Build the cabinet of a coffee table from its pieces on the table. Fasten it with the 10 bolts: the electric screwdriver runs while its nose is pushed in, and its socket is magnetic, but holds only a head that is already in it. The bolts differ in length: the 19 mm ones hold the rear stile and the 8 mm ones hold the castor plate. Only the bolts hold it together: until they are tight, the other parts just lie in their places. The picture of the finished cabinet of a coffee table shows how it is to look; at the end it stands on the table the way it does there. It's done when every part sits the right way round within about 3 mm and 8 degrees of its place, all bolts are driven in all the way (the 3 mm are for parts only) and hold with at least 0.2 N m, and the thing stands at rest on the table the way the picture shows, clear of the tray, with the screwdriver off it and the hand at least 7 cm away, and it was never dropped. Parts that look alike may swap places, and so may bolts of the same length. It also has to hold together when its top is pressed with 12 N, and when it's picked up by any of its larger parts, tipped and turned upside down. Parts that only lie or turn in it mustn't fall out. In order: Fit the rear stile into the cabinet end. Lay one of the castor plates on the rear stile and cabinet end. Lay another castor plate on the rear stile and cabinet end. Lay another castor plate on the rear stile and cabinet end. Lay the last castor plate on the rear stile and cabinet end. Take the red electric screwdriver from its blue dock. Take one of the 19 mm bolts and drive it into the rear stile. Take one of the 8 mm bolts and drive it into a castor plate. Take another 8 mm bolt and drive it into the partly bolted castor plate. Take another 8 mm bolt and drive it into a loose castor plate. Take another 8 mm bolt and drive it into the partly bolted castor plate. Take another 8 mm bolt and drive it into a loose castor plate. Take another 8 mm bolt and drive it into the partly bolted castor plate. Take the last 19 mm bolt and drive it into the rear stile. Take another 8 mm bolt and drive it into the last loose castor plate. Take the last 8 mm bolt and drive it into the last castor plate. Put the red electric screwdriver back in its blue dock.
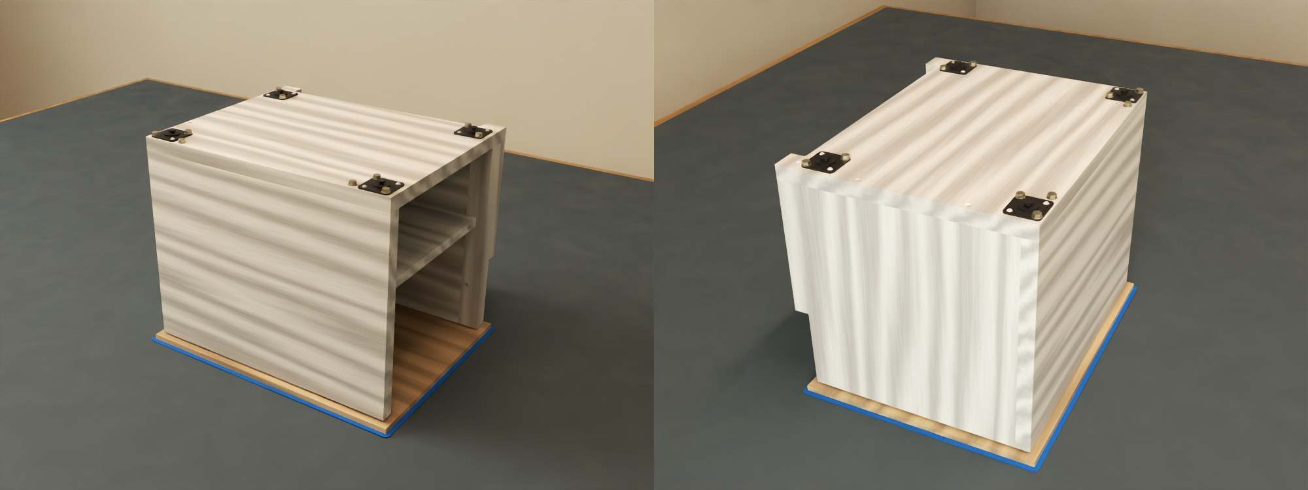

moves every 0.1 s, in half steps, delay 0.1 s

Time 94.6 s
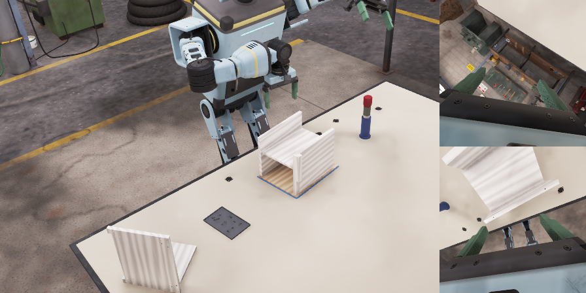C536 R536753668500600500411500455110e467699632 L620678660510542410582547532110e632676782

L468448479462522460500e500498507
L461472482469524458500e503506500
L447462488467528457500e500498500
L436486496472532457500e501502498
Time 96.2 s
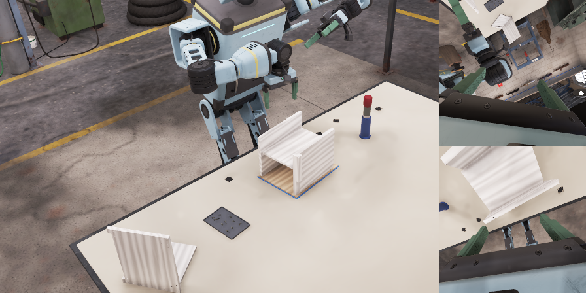C536 R536753668500600500411500455110e468700632 L567697675429529435536436432110e633677783

L500606562514534453500e501502496
L511588560511532454500e497492500
L524602559517528456500e501502496
L533584553516526455500e500498497
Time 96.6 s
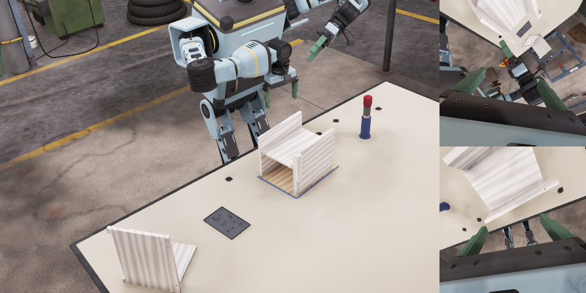C536 R536754668499600500411500455110e468700632 L567723690433563461489439421110e633677782

L540572551513522455500e498496499
L544570549513520458500
L547560544514518461500e500498497
L551554539514516463500
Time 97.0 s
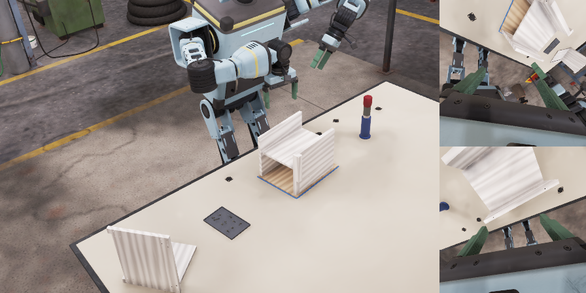C536 R536753668500600500411500455110e467700632 L576738702452585479458457420110e633677782

L551544535513514465500e500500497
R500498500 L548534532512514467500
L548530530510512470500e501502498
L545520523507510473500
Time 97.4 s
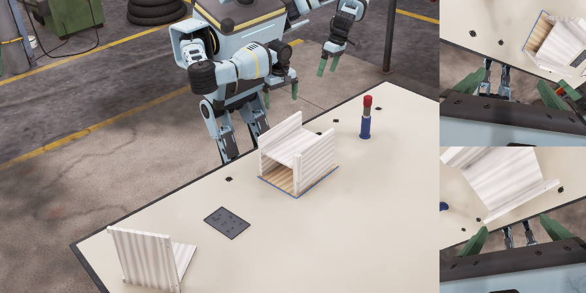C536 R536754668499600500411500455110e467700632 L587748710474596492440478423110e633677782

L540522519508508476500
L536520519508506479500e501504496
L532508513504504481500
L526506512503504485500
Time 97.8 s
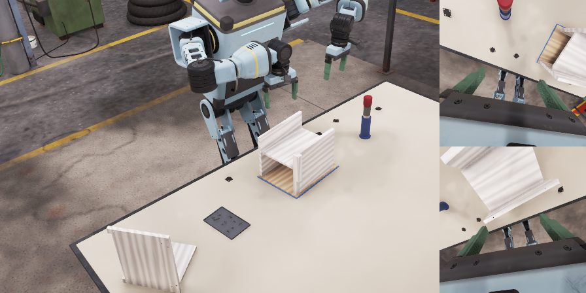C536 R536753668500600500411500455110e467700632 L595752714489599498434492425110e633677782

L520504510504504488500
L514504505503502490500
L509502501
hold
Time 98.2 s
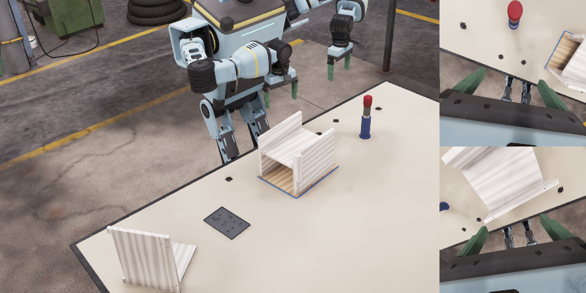C536 R536753668500600500411500455110e467700632 L599753716500600501432500427110e633676782

hold
hold
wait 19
R498500496500502500500 L502498501500500500497
R491500489500506500500 L509490504
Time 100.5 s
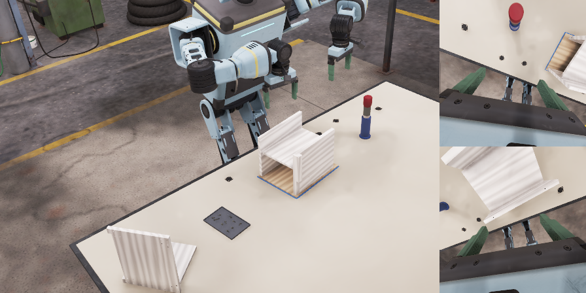C536 R536753668500600500411500455110e467700632 L600753716500600501432500427110e633676782

R482498477500514500497 L520476507500502500489
R467498461500526500500 L535460510500506500500
R453496446500536500504 L549444514501506498487
R443496436500544500500 L560434519501506498500
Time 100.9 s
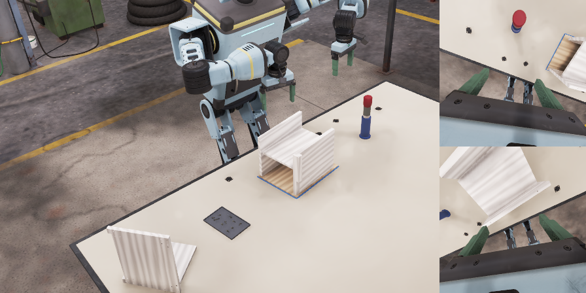C536 R532753663500600500406500465107e461700631 L604748718500600501430500428096e633676787

R437496430500550500500 L566428521500508500487
R435494426502552501500e414496509 L568426522500508500500
R435492426500550503495 L566428521501508498488
R439492424499550502500 L568428519501508498500
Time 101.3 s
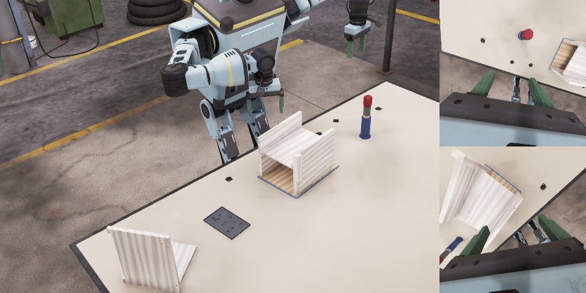C536 R517751645500600501400500506099e438700632 L620730723500600500426500433063e632676800

R442496426499550502497 L568430519502506501492
R443494429500550500500 L566426521502506501500
R440494429500548500497 L564428521501508498500
R440494427499550502500 L560436519501506498500
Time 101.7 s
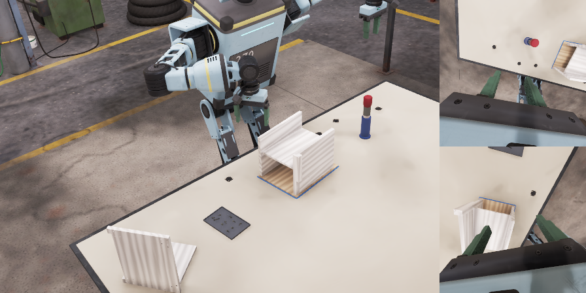C536 R504750629500600501410499544093e425701636 L635714728499600501422500437050e631675803

R441494425499550502497 L551448515501504498500e492482497
R444496427500548500500e467496515 L533466509501504498500
R441496428500550500500 L518480506
R437494430499550502500 L509490501
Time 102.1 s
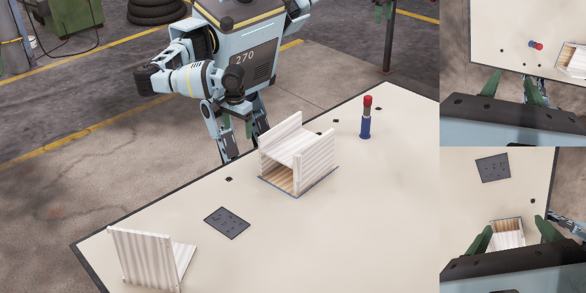C536 R492749614500600501429499571090e419701638 L644704731499600501420500440050e630672803

R436498429499550502495
R436494424497550500500
R437496427500550500500
R437496427500550500500
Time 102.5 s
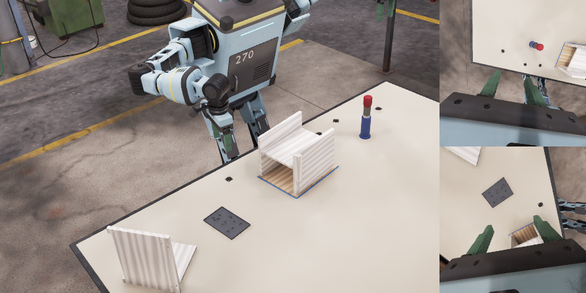C536 R477748596500600501466499594085e414702641 L645703731500600501420501440050e630671802

R437496427499550502500
R437496430499550502500
R440496432499548502503e512492494
R449496438497542500500
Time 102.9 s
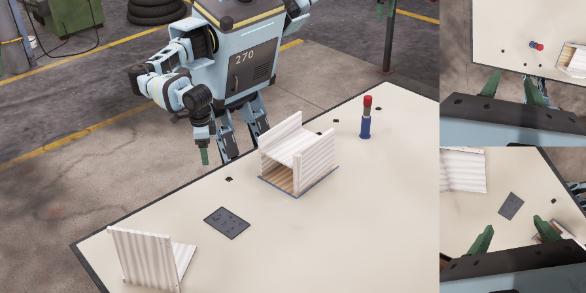C536 R463747580500600502505498600085e416701640 L645703731500600501420501440050e630672802

R460494449498534499496 L499500502
R474492464500522500500
R484498481499512502500
hold
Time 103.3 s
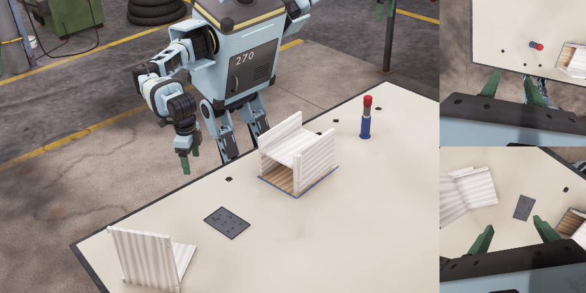C536 R455746570501600502526498596084e420700638 L644703731500600501420501440050e630672802

R498500499
hold
hold
hold
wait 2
